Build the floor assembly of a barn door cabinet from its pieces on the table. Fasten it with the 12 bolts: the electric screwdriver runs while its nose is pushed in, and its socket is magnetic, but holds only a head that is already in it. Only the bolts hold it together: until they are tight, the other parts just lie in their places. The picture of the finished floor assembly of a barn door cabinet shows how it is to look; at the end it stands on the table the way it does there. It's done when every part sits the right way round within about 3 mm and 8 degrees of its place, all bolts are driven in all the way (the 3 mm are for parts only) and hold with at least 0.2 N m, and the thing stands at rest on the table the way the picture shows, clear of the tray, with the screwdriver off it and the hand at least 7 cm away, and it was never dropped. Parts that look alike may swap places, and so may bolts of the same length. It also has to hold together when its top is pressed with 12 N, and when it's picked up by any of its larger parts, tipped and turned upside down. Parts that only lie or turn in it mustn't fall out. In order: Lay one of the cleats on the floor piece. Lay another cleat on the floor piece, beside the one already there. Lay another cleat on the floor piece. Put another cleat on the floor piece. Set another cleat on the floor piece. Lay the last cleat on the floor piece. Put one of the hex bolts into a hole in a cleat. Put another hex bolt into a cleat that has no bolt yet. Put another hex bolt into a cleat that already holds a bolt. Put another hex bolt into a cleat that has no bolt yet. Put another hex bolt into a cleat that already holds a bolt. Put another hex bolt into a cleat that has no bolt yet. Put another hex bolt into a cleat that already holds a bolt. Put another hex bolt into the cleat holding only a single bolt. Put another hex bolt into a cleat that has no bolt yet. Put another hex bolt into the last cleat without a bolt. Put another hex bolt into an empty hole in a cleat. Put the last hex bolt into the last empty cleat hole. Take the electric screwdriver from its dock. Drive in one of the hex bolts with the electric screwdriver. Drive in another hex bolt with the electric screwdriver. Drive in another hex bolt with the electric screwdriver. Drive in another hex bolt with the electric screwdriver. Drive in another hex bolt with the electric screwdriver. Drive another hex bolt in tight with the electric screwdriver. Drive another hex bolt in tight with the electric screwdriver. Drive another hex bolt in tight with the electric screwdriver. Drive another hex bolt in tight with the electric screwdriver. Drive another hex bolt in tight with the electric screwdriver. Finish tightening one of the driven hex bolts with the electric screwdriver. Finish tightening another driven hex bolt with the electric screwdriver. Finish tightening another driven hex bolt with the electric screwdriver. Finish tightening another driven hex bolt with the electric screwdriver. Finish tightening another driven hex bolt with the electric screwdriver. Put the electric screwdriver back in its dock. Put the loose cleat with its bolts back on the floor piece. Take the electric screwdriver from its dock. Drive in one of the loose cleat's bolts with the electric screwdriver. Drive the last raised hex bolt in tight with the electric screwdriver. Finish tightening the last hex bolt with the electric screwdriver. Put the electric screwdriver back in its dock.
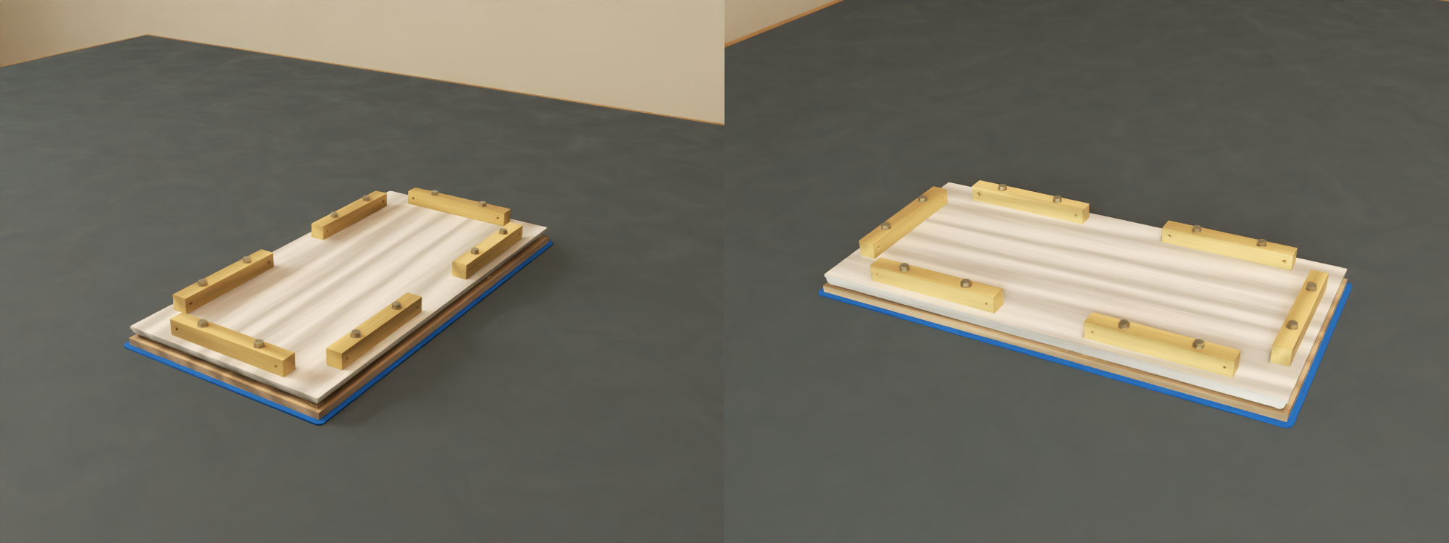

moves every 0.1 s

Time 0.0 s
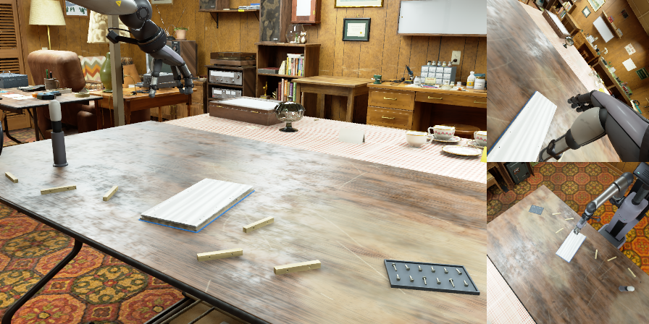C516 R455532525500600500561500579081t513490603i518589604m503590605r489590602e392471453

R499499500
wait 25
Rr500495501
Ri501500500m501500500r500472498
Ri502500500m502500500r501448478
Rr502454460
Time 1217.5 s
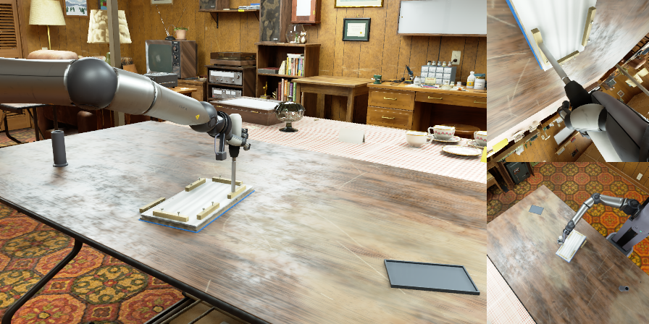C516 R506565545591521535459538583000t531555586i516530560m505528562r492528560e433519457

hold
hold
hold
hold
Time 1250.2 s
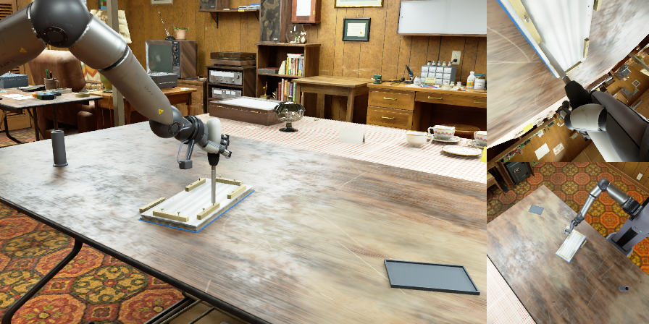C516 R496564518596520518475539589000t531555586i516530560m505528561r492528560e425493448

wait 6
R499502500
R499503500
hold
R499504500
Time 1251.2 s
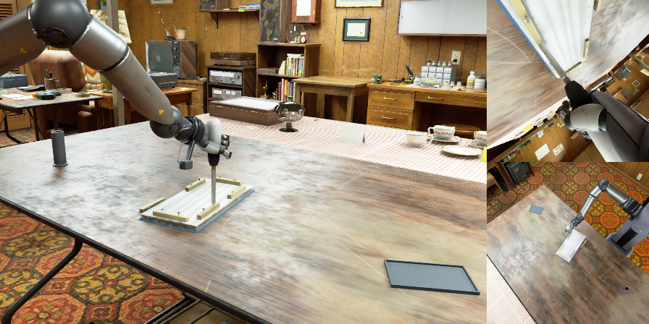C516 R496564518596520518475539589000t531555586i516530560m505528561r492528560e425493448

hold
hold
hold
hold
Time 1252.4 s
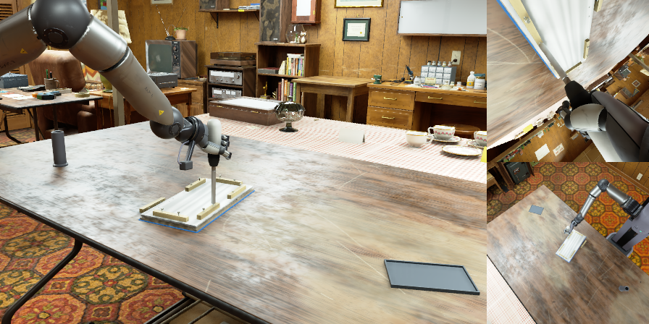C516 R496564518596521518475539589000t531555586i516530560m504528561r492528560e425493448

hold
R499503500
R499504500
hold
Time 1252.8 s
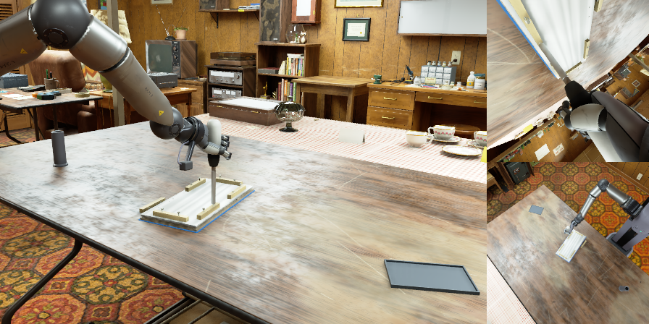C516 R496565518596520518475539589000t531555586i516530560m504528561r492528560e425493448

R499504500t497506496
hold
hold
hold
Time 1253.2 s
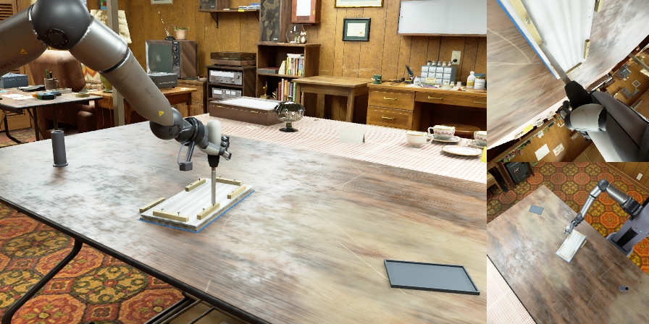C516 R496565518596520518475539589000t531555585i516530560m504528561r492528560e425493449

R499504500
hold
Rt498505497i501507485
hold
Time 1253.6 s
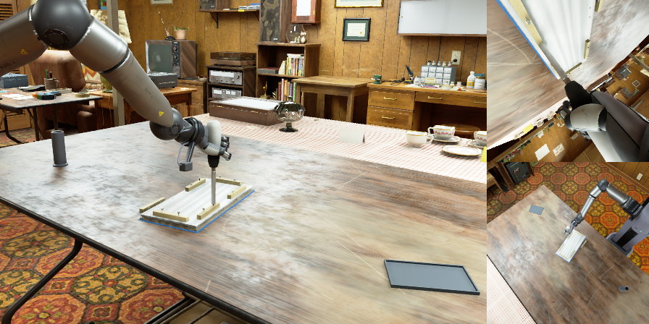C516 R496565518596520518475539589000t531555585i517530560m504528561r492528560e425494449

hold
R499504500
hold
Ri501508486
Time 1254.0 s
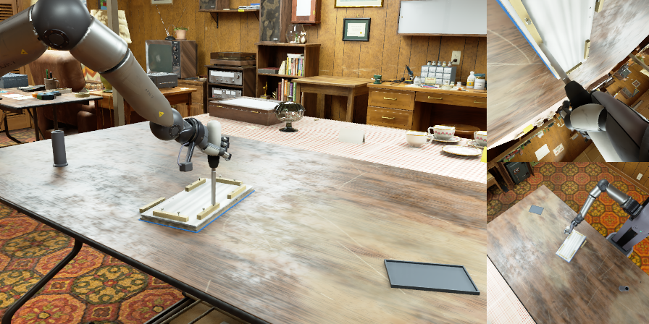C516 R496565518596520518475539589000t531555585i517530560m504528561r492528560e425494449

Rt498505498
hold
hold
hold
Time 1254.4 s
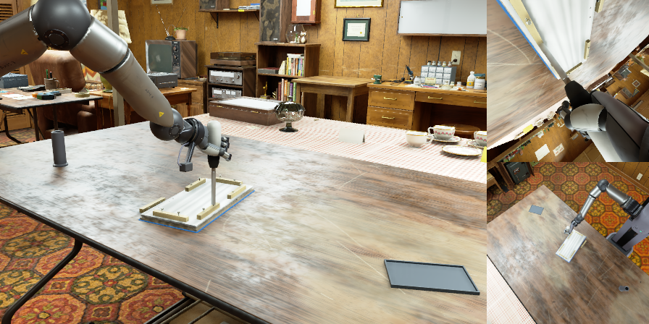C516 R496565518596520518475539589000t531554586i517530560m504528561r492528560e425494449

hold
Ri500508486
hold
hold
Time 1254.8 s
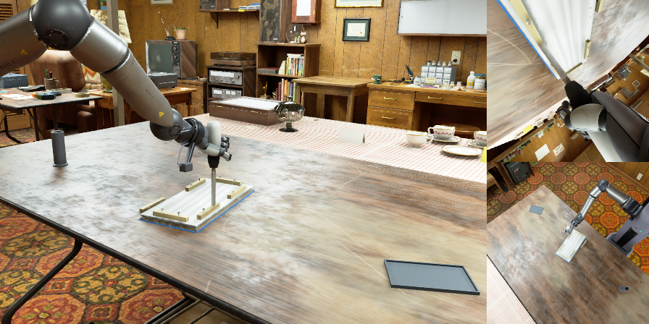C516 R496565518596520518475539589000t531554586i516530560m504528561r492528560e425494449

hold
hold
Rt497506496
hold
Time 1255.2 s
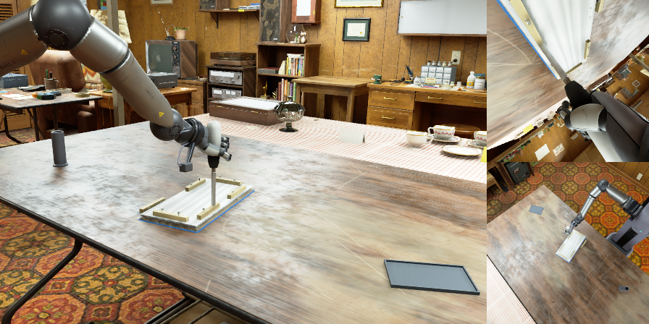C516 R496565518596520518475539589000t531555586i516530560m504528561r492528560e425494449

hold
Rm501508481
hold
hold
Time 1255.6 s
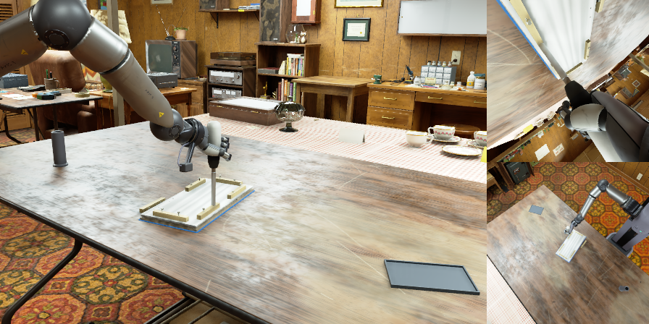C516 R496565518596520518475539589000t531555585i516530560m505528561r492528560e425494449

hold
hold
hold
hold
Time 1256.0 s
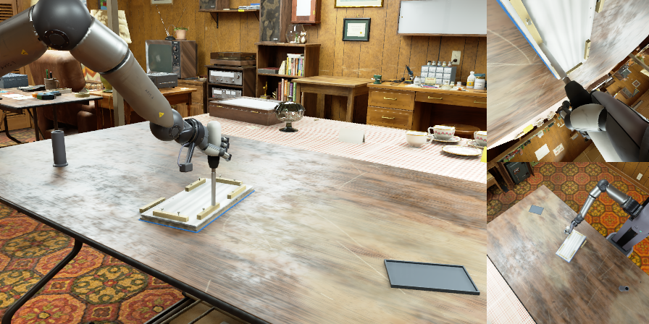C516 R496565518596520518475539589000t531555585i516530560m505528561r492528560e425494449

hold
hold
hold
hold
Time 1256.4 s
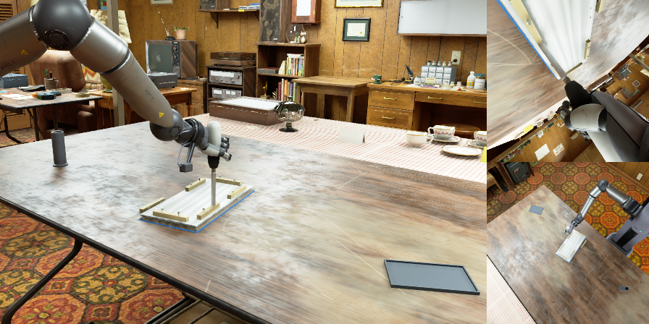C516 R496566518596520518475539589000t531555585i516530560m505528561r492528560e425494449

Rm500508481
hold
hold
Rt498505497
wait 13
R499501500i501508487
R499499500
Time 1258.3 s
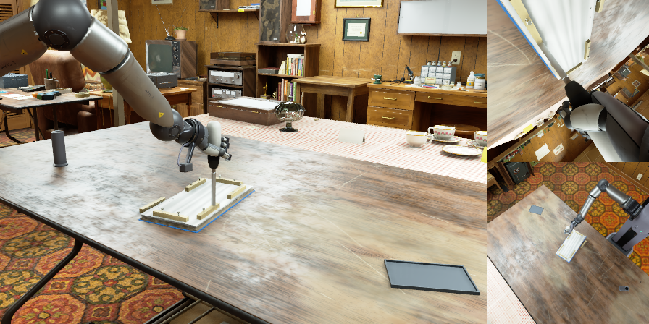C516 R496565518596520518475539589000t531555585i517530560m505528561r492528560e425494449

R499495500
R499491499500501500500r501507478
R494488495500504500500
R489484490501508499500e490476506
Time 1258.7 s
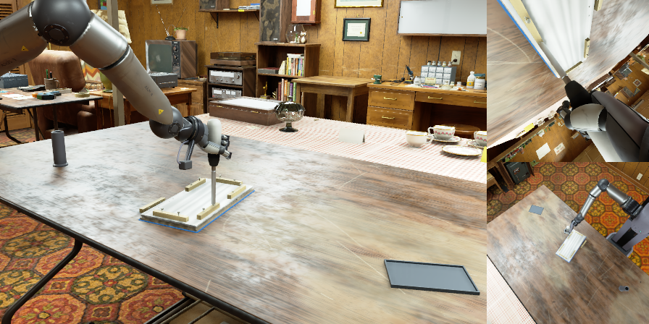C516 R495564517596520517476539589000t531555585i517530560m505528561r493528560e425492449

R479485481500511500500
R474489473500514500500
R469492467500514500500e480462519
R466495465500515500500e479462527
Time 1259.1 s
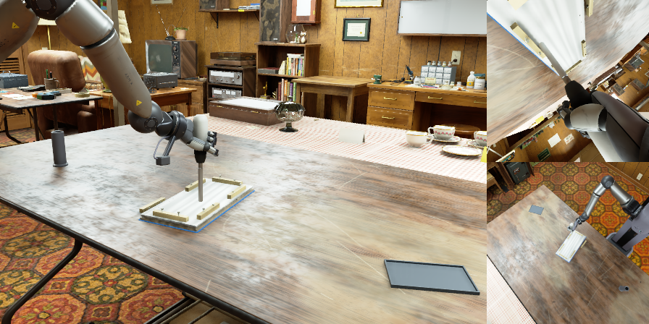C516 R487560509598520504489538592000t531555585i517530560m505528561r493528560e420482452

R466496466500515500500m499508481e479464536
R469497469499515500500r500506478e481471539
R475499476499513500500e485479536
R482500483499511500500i500508486e490487530
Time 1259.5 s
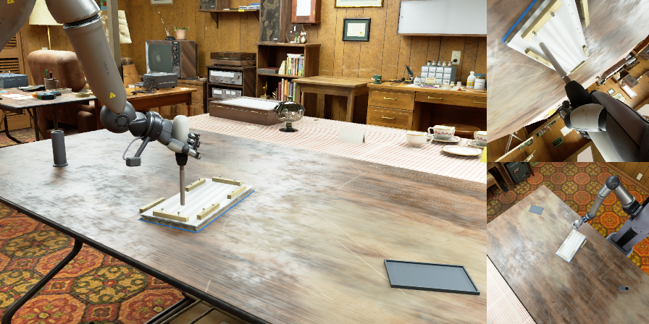C516 R479560500598520491501539592000t531555585i517530560m504528561r492528560e414472463

R489500490
hold
Rm500508481
hold
R499499500r500506478
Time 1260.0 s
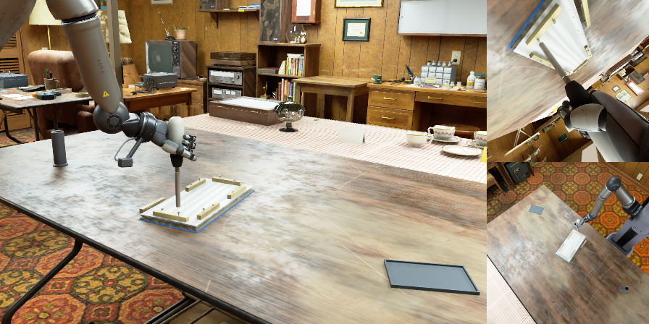C516 R477560497597520485507539592000t531555585i517530560m504528561r492528560e413470467

hold
hold
Rm501508481
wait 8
Rm500508481r499506478
hold
hold
hold
hold
Rr500507478
hold
hold
hold
hold
Rr501507478
hold
hold
hold
hold
hold
hold
R499502501t497505498
R499504501
R499505500r500506478
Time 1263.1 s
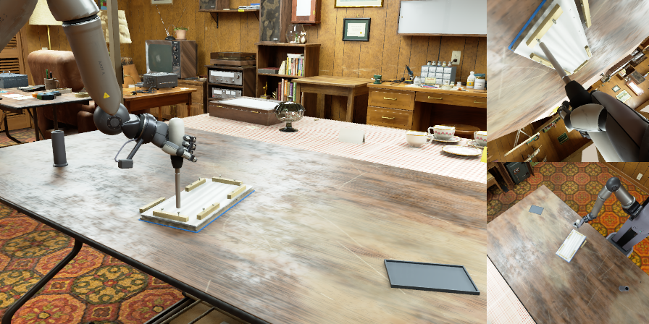C516 R477561497597520485507539592000t531554586i517530560m505528561r492528560e413470467

R499504500
R499503500
Rm499508481
Rt497505496
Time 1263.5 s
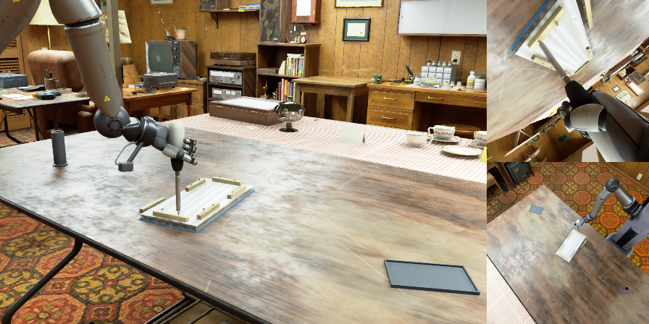C516 R477562497597520485507539592000t531554586i517530560m504528561r492528560e414472468

hold
hold
Rm500508481
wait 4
Rm501508481
hold
hold
hold
R499499501
R499500501t498505498
hold
R499501500
R499501500
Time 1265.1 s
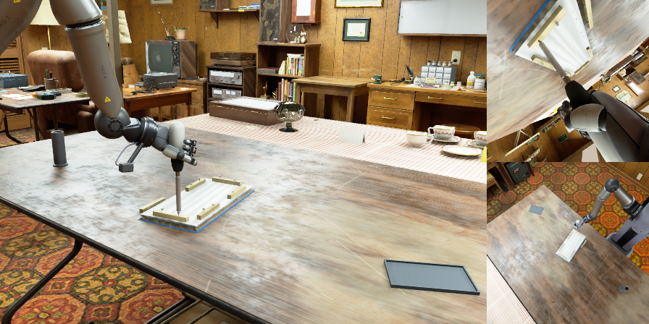C516 R477563497597520485507539592000t531555586i517530560m505528561r492528559e415472468

R500502500
Rm500508481
R500502500
R500502500
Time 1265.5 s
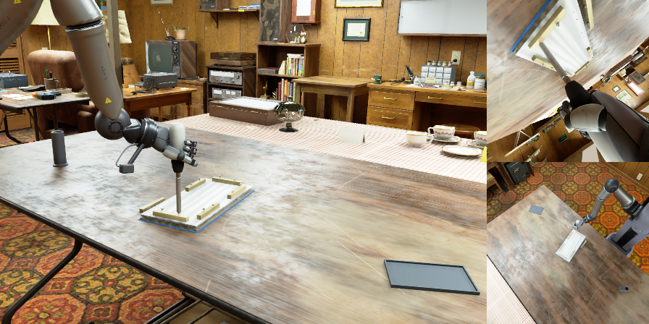C516 R477563497597520485507539592000t531555586i517530560m505528561r492528560e415472468

R501503500r499506478
hold
hold
hold
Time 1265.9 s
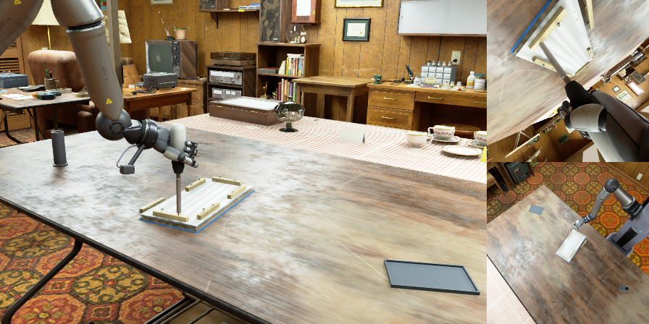C516 R477564497597520485506539592000t531555586i516530560m505528561r492528559e416473468

hold
Rr500506478
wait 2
Rr501507478
hold
R499501500
Rt498505496
R499502500
R499503500
Rt498505497
hold
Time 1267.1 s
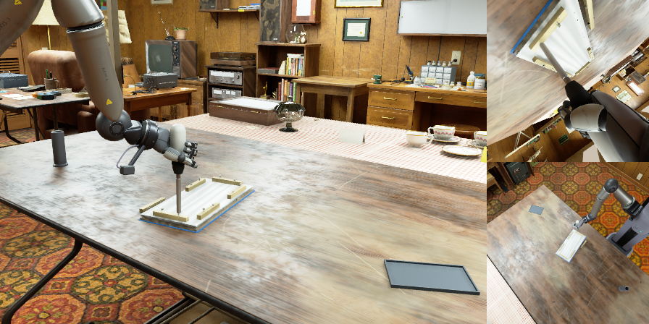C516 R477564497597521485506539592000t531555585i516530560m505528561r492528559e416473468

hold
Rt498505498
hold
hold
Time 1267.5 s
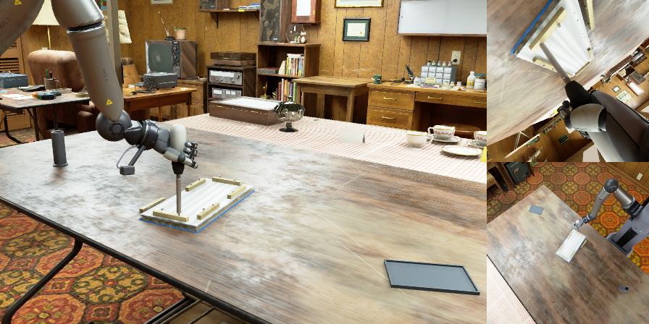C516 R477564497597521485506539592000t531555585i516530560m505528561r492528560e416473468

Rt498505497
hold
hold
Rr500506478
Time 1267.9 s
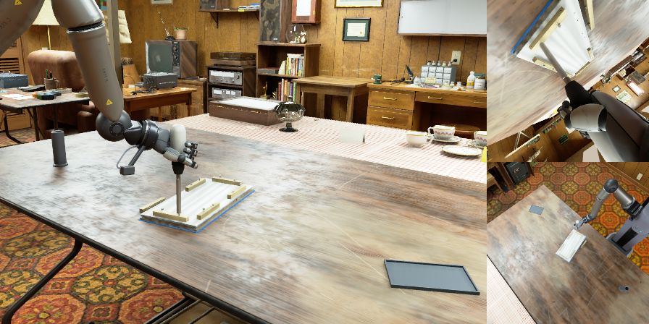C516 R477564497597521485506539592000t531555586i516530560m505528561r492528560e416473468

hold
hold
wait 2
R500503500
hold
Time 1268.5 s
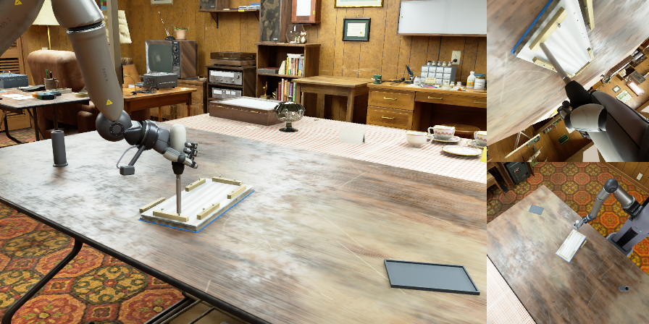C516 R477564497597521485506539592000t531555585i516530560m505528561r492528559e416473468

R499504500
Rt497505497
hold
hold
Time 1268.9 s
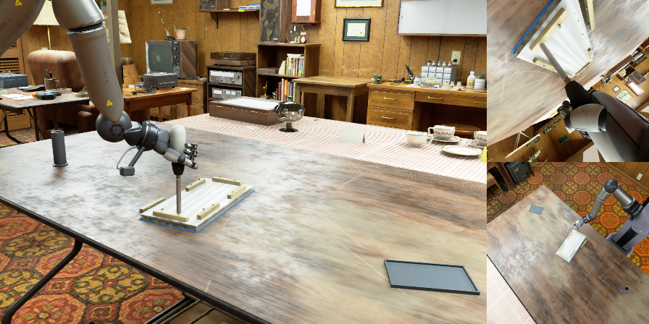C516 R477565497597521485506539592000t531555585i516530560m505528561r492528559e416474468

R500502501
hold
hold
hold
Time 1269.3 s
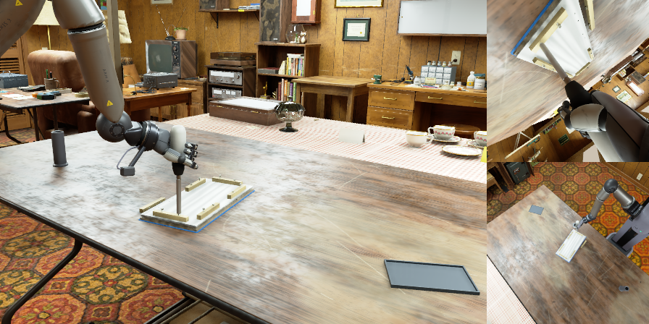C516 R477565497597521485506539592000t531555585i516530560m505528561r492528560e416474468

hold
hold
hold
R499502500
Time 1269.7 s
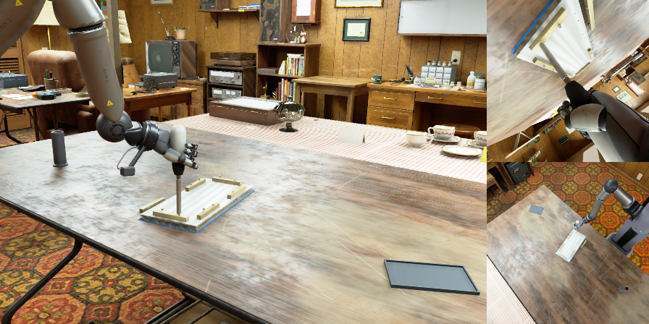C516 R477565497597521485506539592000t531555585i516530560m505528561r492528560e416474468

hold
hold
hold
hold
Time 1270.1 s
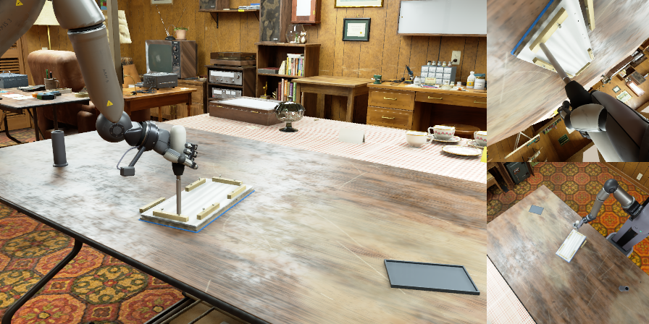C516 R477565497597521485506539592000t531555585i516530560m505528561r492528559e416474468

R500502500i500507485
hold
Rt498505497
hold
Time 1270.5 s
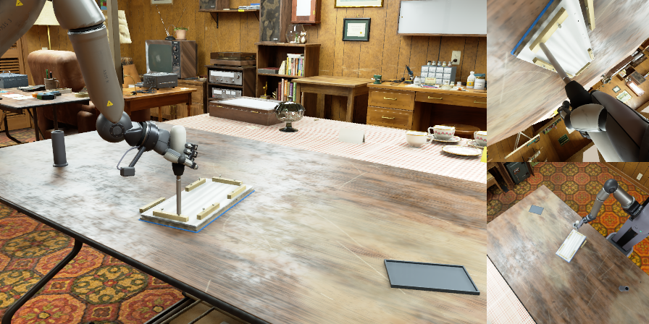C516 R477565497597521485506539592000t531555585i516530559m505528561r492528559e416474468

hold
hold
Ri500508486
hold
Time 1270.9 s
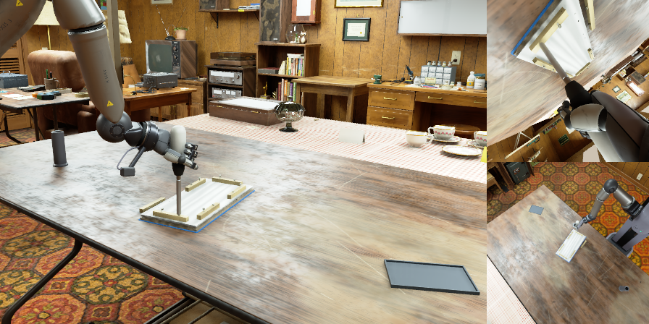C516 R477565497597521485506539592000t531555585i516530559m505528561r492528559e416474468

hold
hold
hold
hold
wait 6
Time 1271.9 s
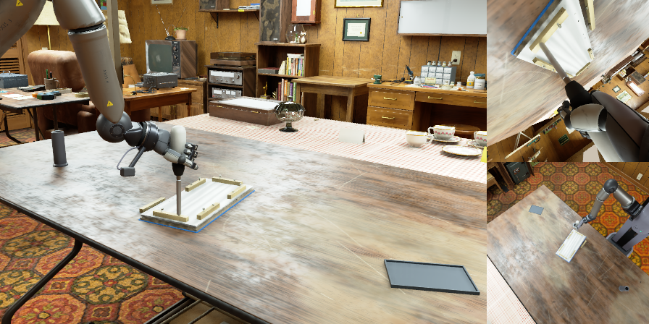C516 R477565497597521485506539592000t531555585i516530559m505528561r492528559e416474468

hold
Ri501508486
hold
hold
hold
